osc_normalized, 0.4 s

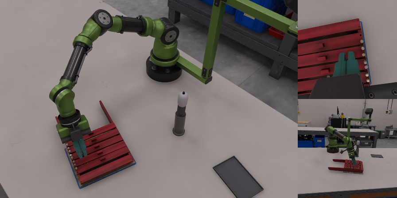R 555 179 76, 9 33 -94, 97 -25 0, 5. Camera 744 731 910, -45 -51 -73, -75 67 0

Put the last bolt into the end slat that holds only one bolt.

[0.151, 0.139, 0.049, 0.000, 0.000, 0.000, 1.00]
